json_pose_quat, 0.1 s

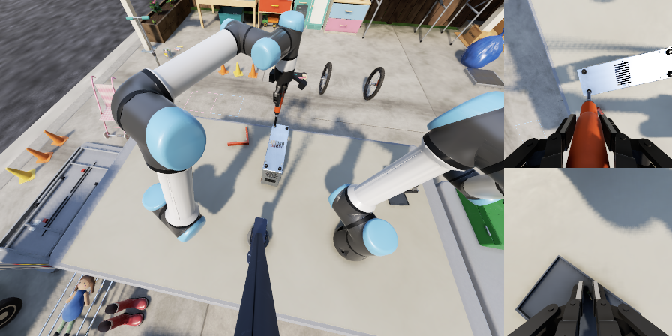R 356 -652 30, -29 33 -90, 74 67 0, 12. L 548 2 338, 0 -1 -100, -96 27 -1, 42. Camera -95 12 846, 48 9 -87, 18 -98 0
{"right": {"position": [0.356, -0.652, 0.030], "rotation": [0.207, -0.397, -0.889, -0.094], "gripper": 0.012}, "left": {"position": [0.548, 0.002, 0.338], "rotation": [0.003, 0.603, -0.798, 0.006], "gripper": 0.042}}

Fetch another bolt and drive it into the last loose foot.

{"right": {"position": [0.356, -0.652, 0.029], "rotation": [0.206, -0.397, -0.889, -0.093]}, "left": {"position": [0.548, 0.002, 0.339], "gripper": 0.033}}
